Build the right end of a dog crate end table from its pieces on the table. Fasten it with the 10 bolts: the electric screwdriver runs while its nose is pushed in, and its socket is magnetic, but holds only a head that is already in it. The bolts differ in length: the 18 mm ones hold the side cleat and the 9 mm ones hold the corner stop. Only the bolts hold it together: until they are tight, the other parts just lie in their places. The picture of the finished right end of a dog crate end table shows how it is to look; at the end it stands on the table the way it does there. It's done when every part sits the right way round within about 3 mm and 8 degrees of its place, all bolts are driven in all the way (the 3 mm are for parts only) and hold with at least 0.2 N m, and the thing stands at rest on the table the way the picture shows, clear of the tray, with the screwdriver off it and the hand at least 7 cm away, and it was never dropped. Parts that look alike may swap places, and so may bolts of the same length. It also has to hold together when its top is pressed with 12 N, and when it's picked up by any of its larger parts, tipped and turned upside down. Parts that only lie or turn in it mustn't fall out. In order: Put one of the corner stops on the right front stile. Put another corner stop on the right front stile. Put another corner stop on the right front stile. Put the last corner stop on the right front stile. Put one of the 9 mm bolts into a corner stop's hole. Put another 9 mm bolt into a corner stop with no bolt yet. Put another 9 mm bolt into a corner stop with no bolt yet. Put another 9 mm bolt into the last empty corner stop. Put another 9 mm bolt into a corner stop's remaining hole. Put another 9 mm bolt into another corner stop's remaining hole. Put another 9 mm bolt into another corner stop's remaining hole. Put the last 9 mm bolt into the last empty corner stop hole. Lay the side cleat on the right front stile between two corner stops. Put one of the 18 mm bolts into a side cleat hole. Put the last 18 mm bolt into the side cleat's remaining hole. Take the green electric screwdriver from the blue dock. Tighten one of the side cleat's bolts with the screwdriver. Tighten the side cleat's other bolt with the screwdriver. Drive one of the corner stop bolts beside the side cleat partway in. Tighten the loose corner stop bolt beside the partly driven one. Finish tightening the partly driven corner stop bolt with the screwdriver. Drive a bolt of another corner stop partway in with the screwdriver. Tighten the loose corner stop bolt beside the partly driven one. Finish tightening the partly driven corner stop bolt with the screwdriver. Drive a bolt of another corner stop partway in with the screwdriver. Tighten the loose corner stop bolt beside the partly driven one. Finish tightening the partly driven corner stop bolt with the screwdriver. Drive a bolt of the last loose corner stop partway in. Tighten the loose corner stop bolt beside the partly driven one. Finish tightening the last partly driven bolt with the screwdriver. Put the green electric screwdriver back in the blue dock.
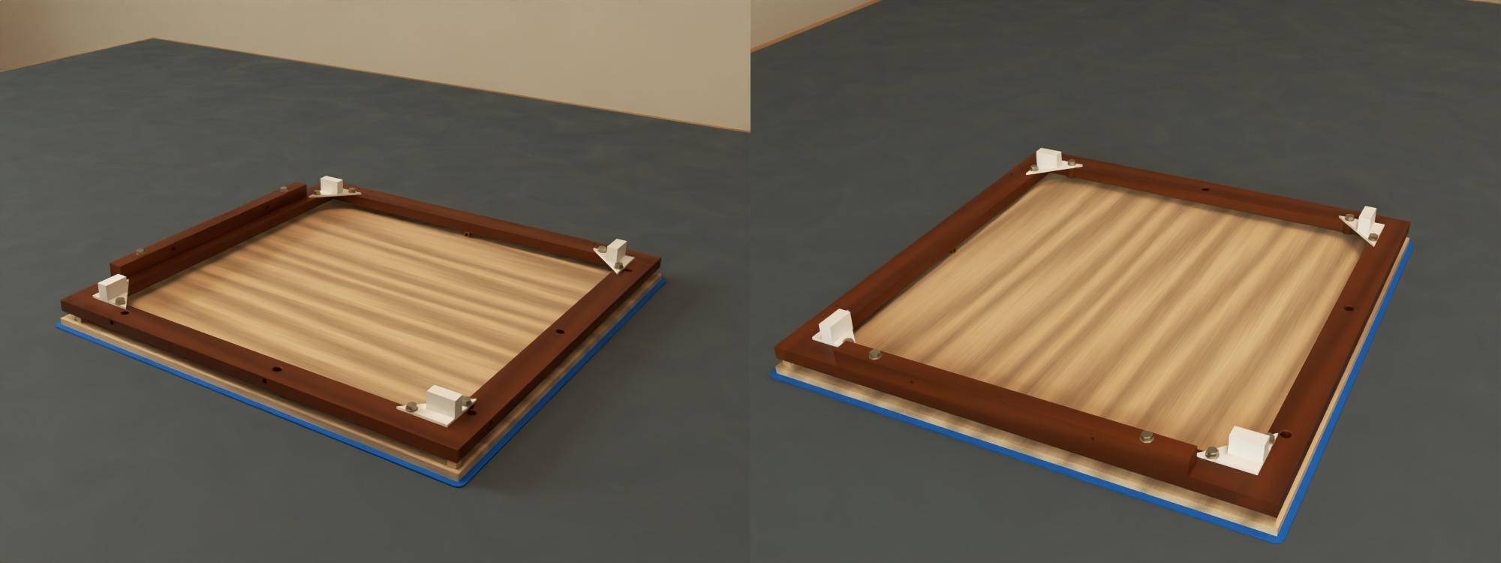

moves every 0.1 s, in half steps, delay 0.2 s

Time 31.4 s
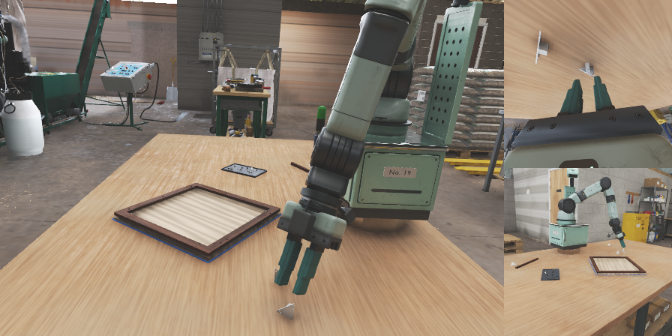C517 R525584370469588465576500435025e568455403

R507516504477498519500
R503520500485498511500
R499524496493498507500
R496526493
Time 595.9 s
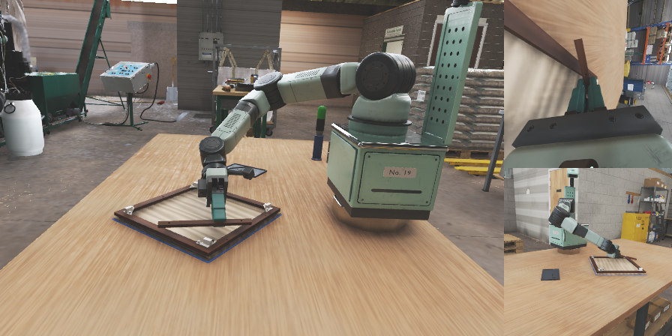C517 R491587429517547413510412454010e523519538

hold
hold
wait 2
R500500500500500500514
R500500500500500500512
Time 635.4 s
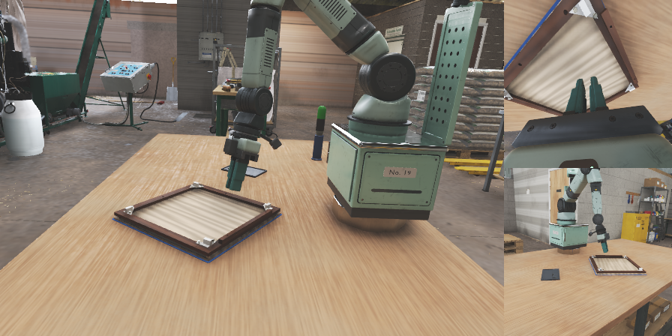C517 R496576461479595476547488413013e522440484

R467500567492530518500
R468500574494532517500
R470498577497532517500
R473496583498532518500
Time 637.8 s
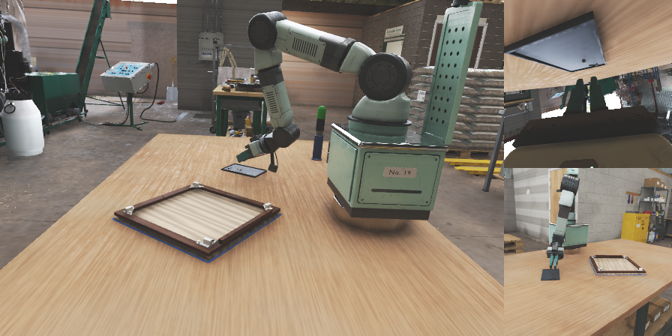C517 R498584564435554554436501423013e516473525

hold
hold
R500500500
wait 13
R497514500
R496530501
R496534501
R499530501
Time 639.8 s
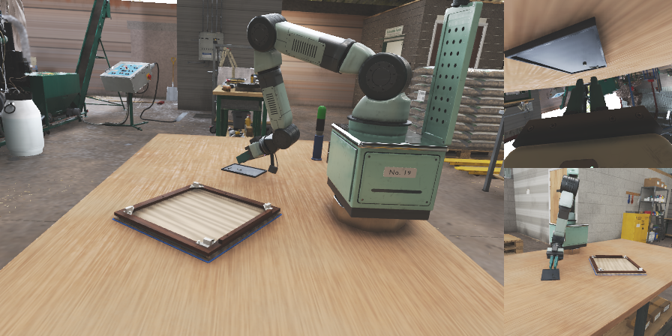C517 R498585564435554554436501423013e516475526

R501518501
hold
hold
R500500500500500500487
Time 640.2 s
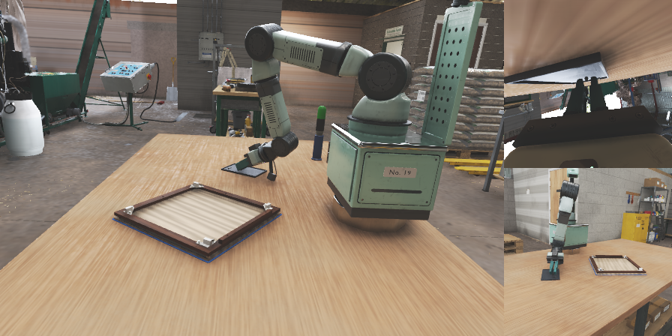C517 R498592564435554554436501423013e515482527

hold
hold
hold
hold
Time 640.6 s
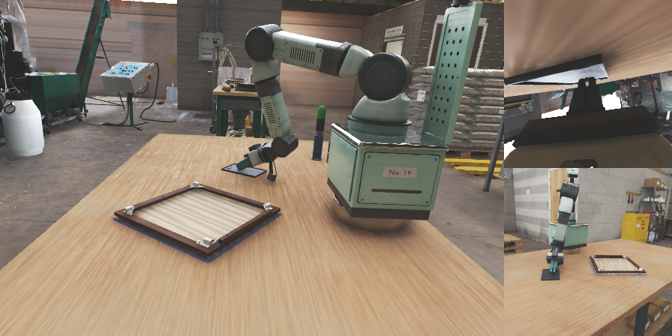C517 R498592564435554554436501423006e515482527

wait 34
R501484499
R500466497
R496458490497500497500
R492460480493500493500
R483470461488500487500
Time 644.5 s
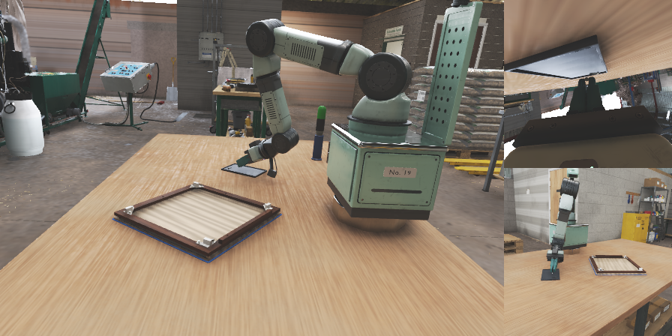C517 R498587564435554554436501423006e515478526

R474482442481502480500
R473490424475502476500
R479496413474500475500
R484502403474500472500
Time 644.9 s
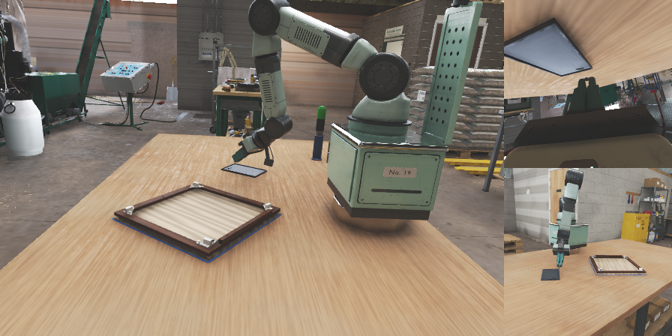C517 R494582556441564549436500423006e516464518

R487506398474500472500
R495506392474500472500
R506506396476498471500
R511504389476498471500
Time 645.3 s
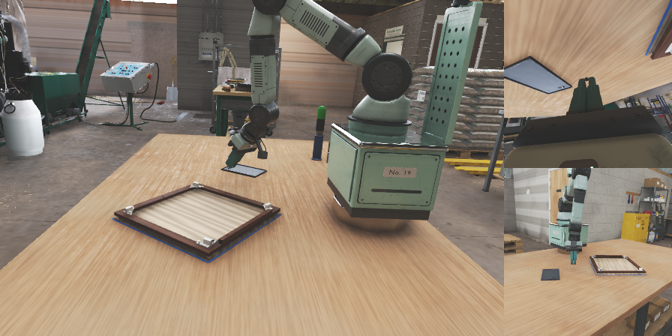C517 R490582532458584533435498424006e518452505

R514502392477498472500
R519500389477496472500
R524498393478494474500
R529494393478494474500
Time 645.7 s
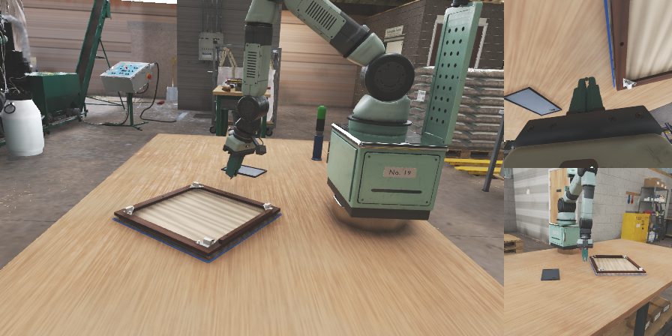C517 R493583508477596516436498423006e518446493

R533490392480494472500
R539486395480494472500
R544480404481494474500
R547470407483494473500
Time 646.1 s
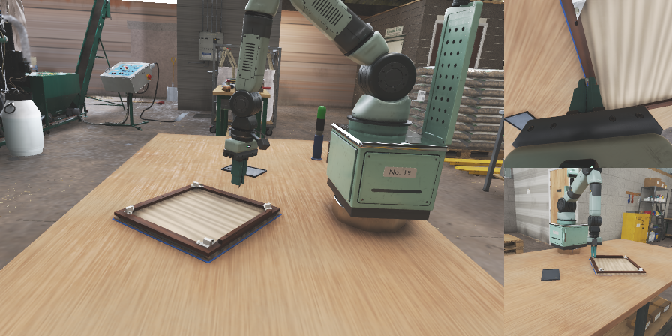C517 R499582487494600502439498421006e520443482

R547464410483492473500
R539478425485494478500
R532500443489496483500
R521522464495496488500
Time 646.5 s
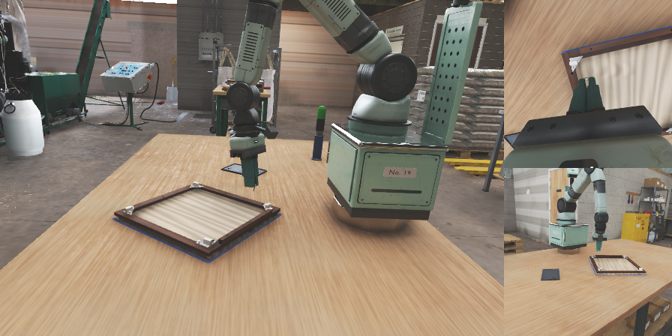C517 R510575465516598488443499418006e523439475

R508536485497498494500
R502530496
R500512500
hold
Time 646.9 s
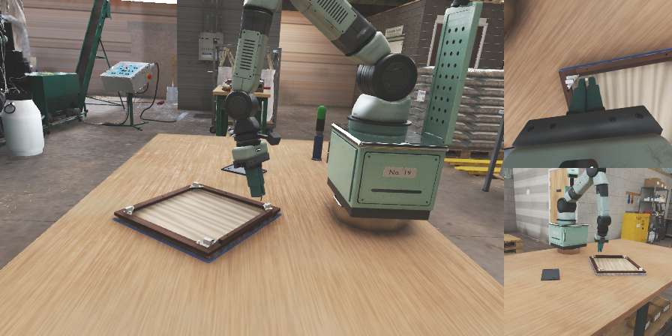C517 R514579458523596485445501417006e520443473

hold
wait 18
R507504496
R519514488
R522520485
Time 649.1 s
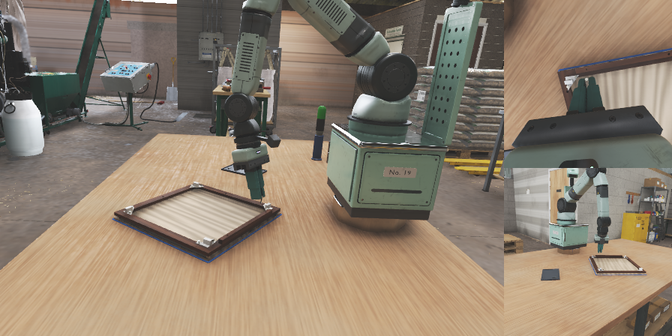C517 R514580458523596485444500417006e519445474

R513520491
R506514497
hold
hold
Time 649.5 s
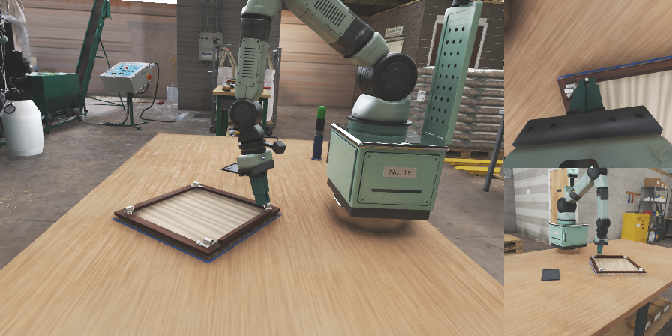C517 R517584456523596485444500417006e517447473

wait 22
R500502500
R500504500
R500504500
hold
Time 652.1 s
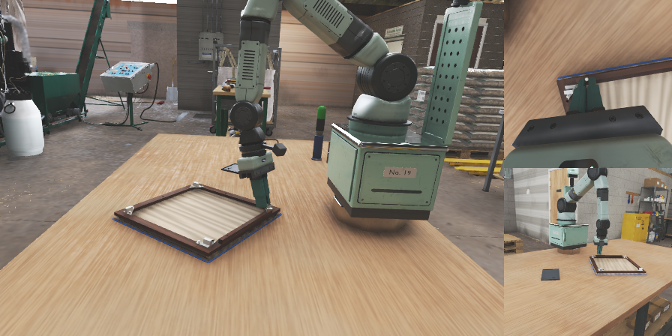C517 R517585456523596485444500417006e516448473

R500502500
hold
R500502500
R500502500
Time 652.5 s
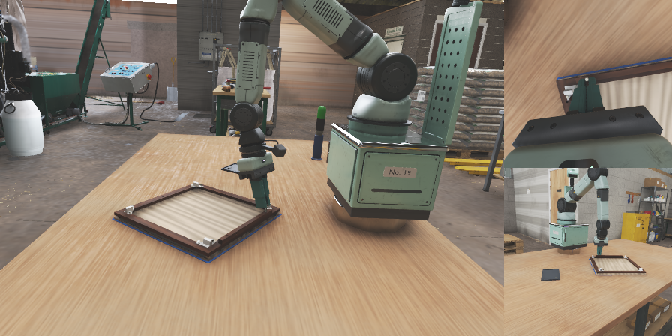C517 R517586456523596485444500417006e516449473

R500502500
R500502500
R501502499
R501502499
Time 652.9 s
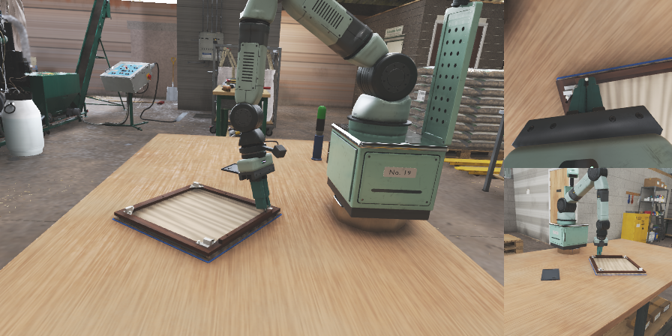C517 R517586456523596485444500417006e516449473

R500502500
hold
R499502501
hold
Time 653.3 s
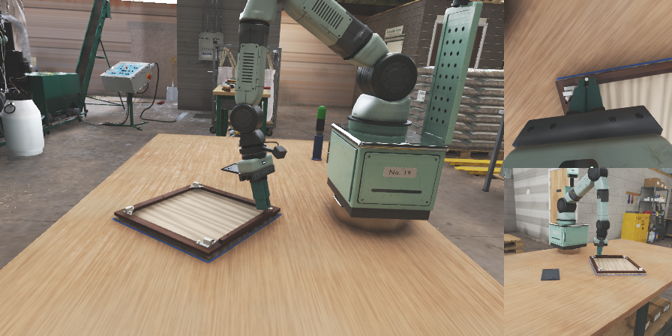C517 R518586456523596485444500417006e515449473

hold
hold
hold
hold
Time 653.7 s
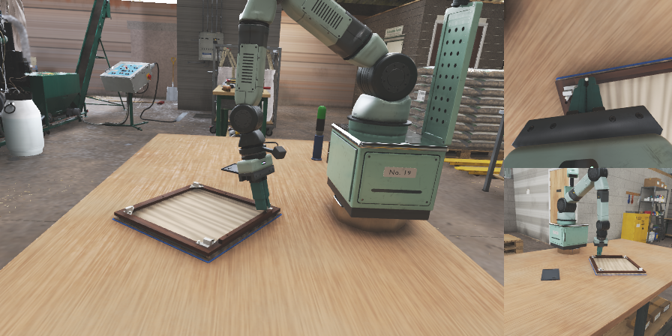C517 R517587456523596485444500417006e515450473

hold
hold
hold
hold
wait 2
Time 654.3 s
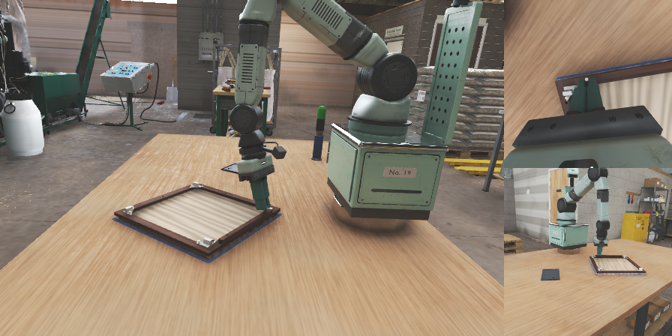C517 R517587456523596485444500417006e515450473

hold
hold
hold
hold
hold
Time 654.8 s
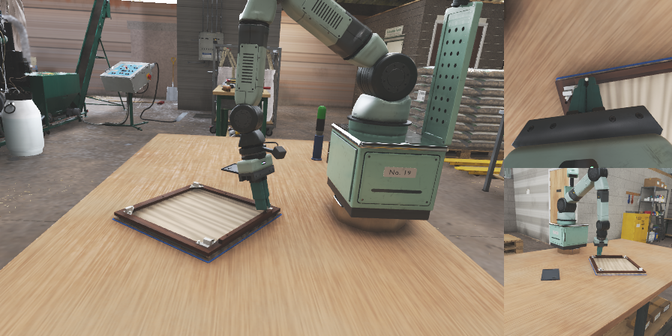C517 R517587456523596485444500417006e515450473

hold
hold
hold
hold
hold
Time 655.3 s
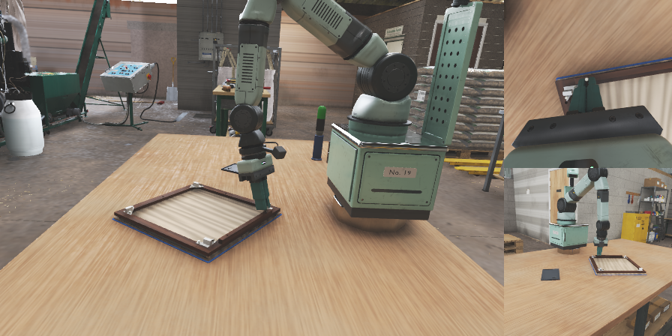C517 R517587456523596485444500417006e515450473

hold
hold
hold
hold
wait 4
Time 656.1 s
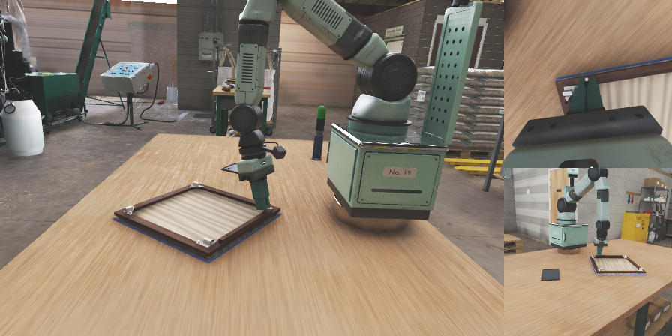C517 R517587456523596485444500417006e515450473

hold
hold
hold
hold
hold
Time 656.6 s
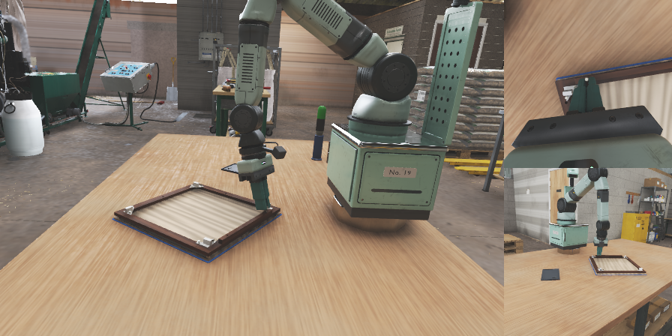C517 R517587456523596485444500417006e515450473

hold
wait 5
R500500500496500496500
R500500500493500490500
R500502500489500485500
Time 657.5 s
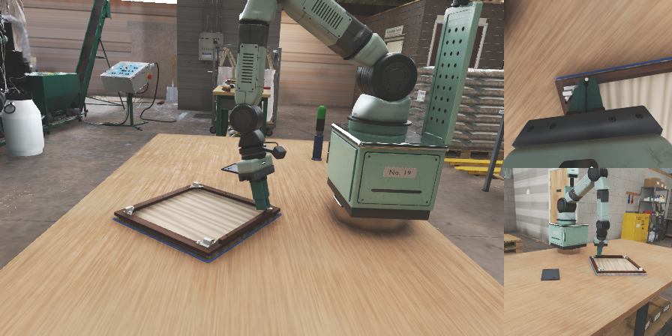C517 R517587456524596485444500417006e515450473

R500502500489500485500
R500502500491500487500
R500504500493500490500
R500504500
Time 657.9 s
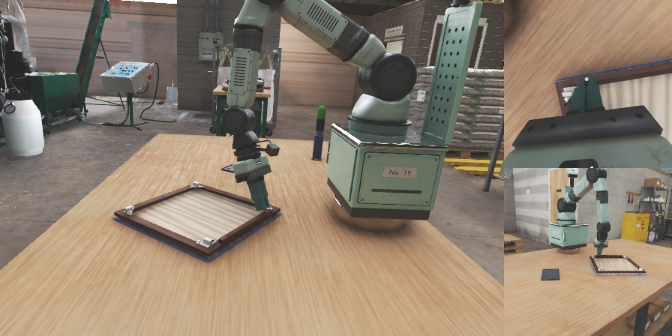C517 R517587456532592478444500417006e513453478

R499504499499500499500
hold
R500502500
R500502500
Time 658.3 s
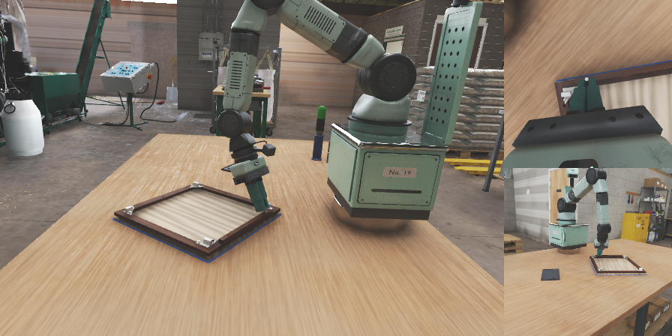C517 R517588456536590475445500417006e512455480

hold
hold
hold
hold
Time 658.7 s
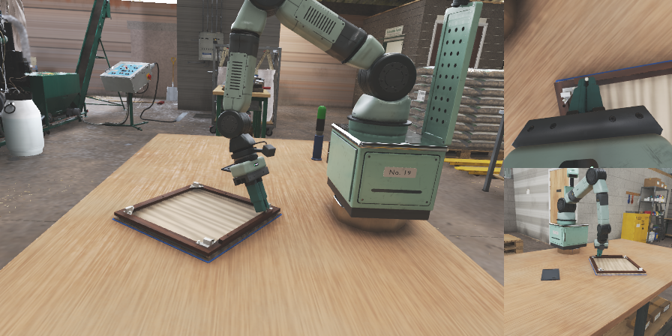C517 R517588456536590475445500417006e511455480

hold
hold
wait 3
R500500500500500500514
R500500500500500500506
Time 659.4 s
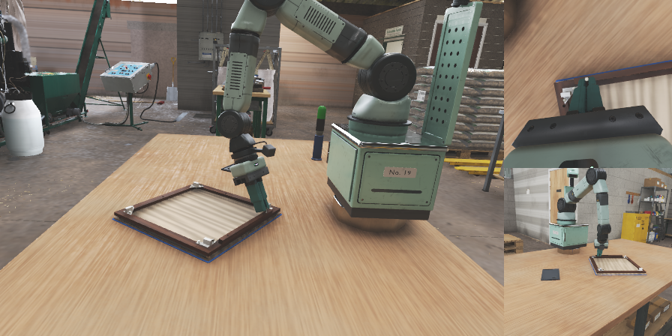C517 R517588456536590476445500417006e511455480

hold
hold
hold
hold
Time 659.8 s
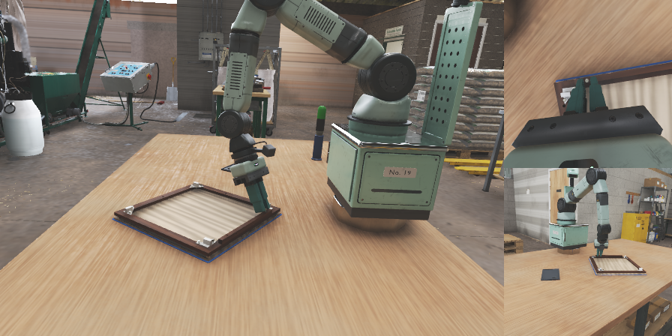C517 R517588456536590476445500417012e511455480

R500494500
R500482503
R500472503500500500504
R499470501
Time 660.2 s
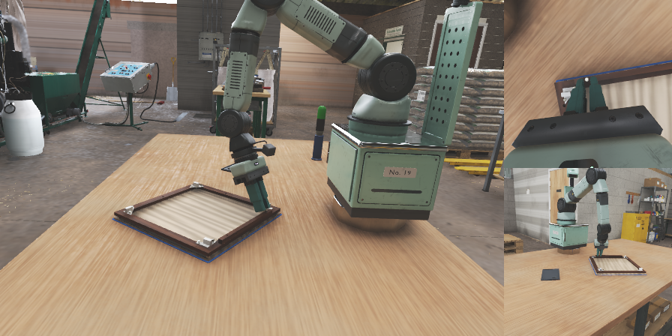C517 R517587456536590475445500417012e512455480

R500476500
R501488499500500500497
hold
R500500500
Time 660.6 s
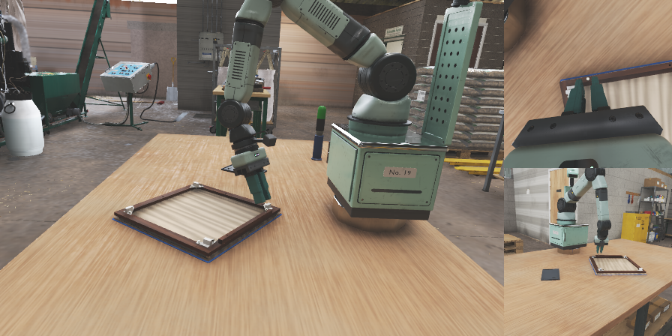C517 R517581456536590475444500417016e515450480

hold
hold
hold
hold
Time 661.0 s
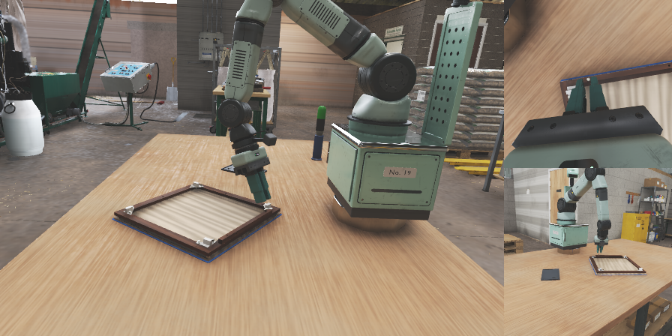C517 R517581456536590475444500417013e515449480

hold
hold
hold
hold
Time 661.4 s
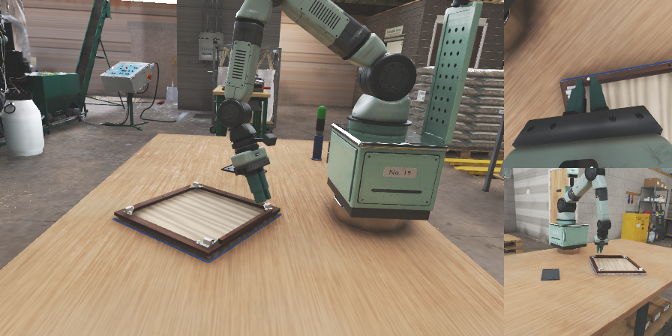C517 R517581456536590475444500417013e515449480

hold
hold
hold
hold
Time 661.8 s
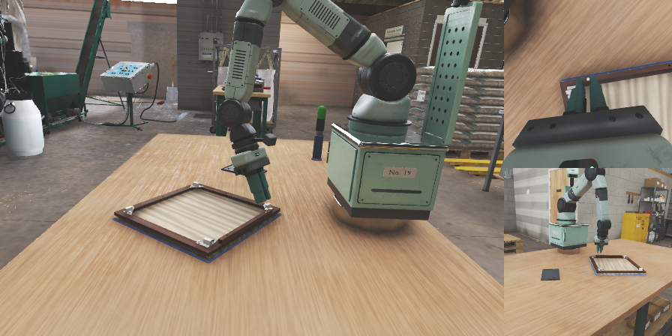C517 R517581456536590475444500417013e515449480

hold
hold
hold
hold
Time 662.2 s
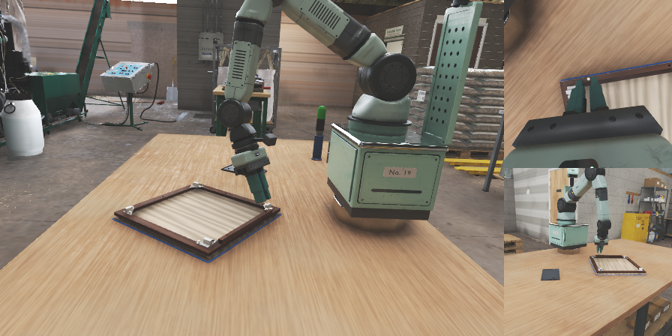C517 R517581456536590475444500417013e515449480

hold
hold
hold
hold
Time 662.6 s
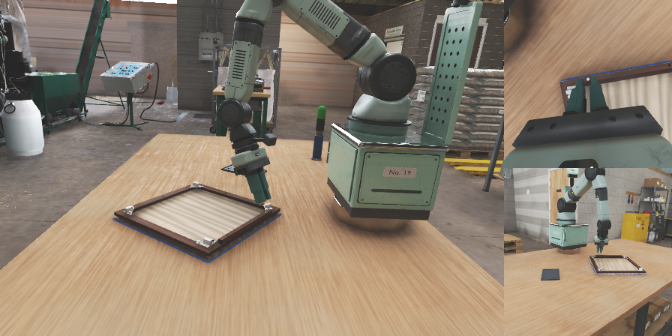C517 R517581456536590475444500417013e515449480

hold
hold
hold
hold
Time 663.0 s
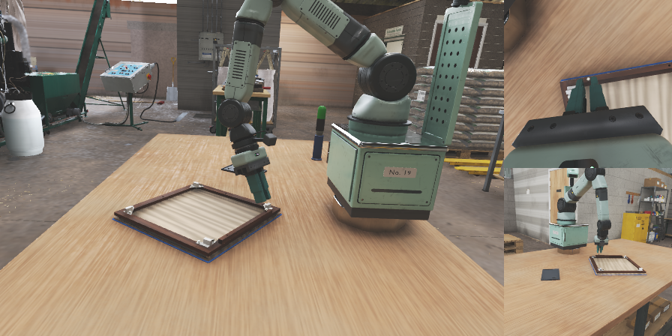C517 R517581456536590475444500417013e515449480

hold
hold
hold
hold
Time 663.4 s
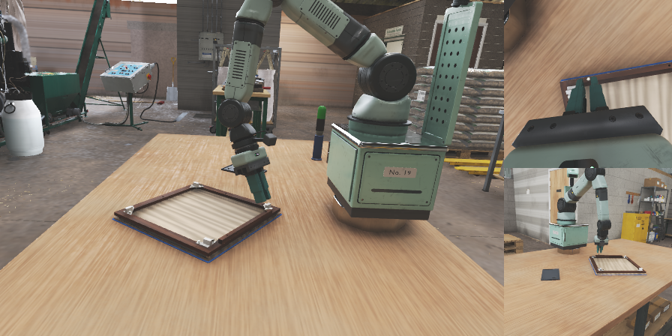C517 R517581456536590475444500417013e515449480

hold
hold
hold
hold
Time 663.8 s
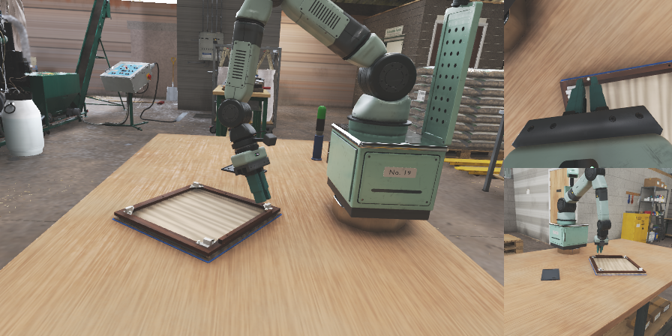C517 R517581456536590475444500417013e515449480

hold
hold
hold
hold
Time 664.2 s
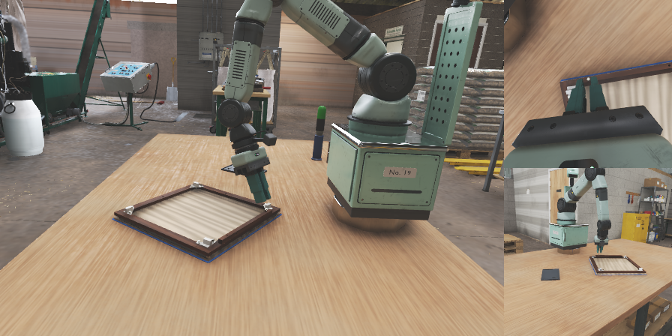C517 R517581456536590475444500417013e515449480

hold
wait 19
R500500500500500500503
R498490504501502499500
R497476514506506497500
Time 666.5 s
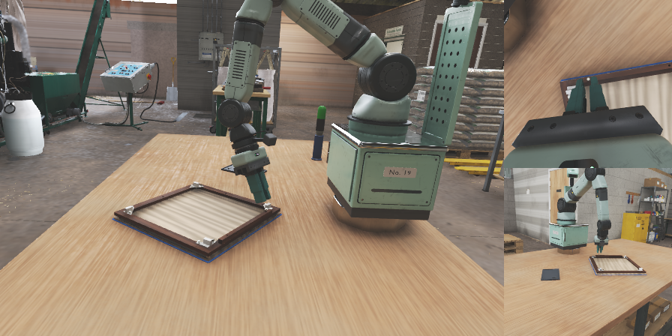C517 R517581456536590475444500417013e515449480

R493470528511512498495
R491472544516518496500
R490470556520524492500
R488468560523526492505
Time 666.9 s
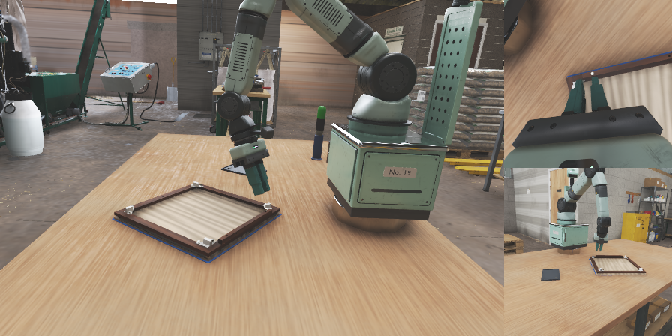C517 R516576460536591478439505421016e518446478

R489470565524526491500
R488474569524528491500
R489480570523528492500
R492484573524526494500
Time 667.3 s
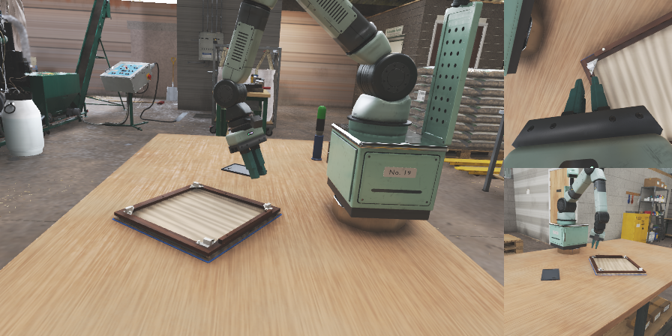C517 R514570474538591486425522437016e522441476

R493490572527524494500
R493496575529524493500
R494500576528524495500
R494498579530524497500
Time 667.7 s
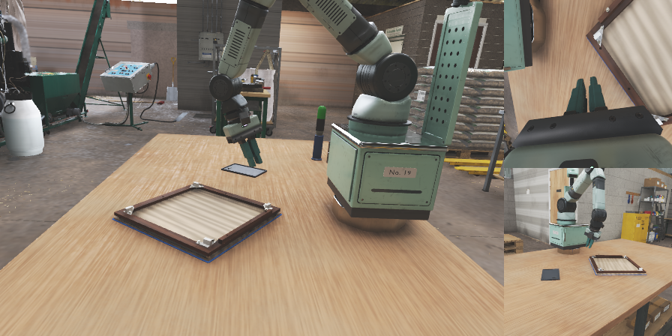C517 R512567490541591496416535458011e522441475

R493498578530524497500
R490500577530522497500
R489500576531520498500
R489498579533520500500
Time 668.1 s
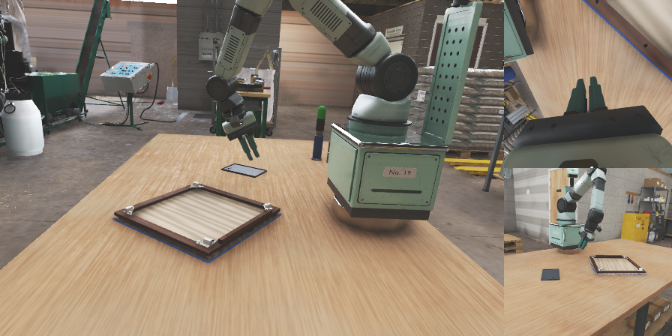C517 R510566507544590508412544483011e519445473

R487498577533520500500
R489498579534518501500
R490498575532516503500
R487498575534516504500
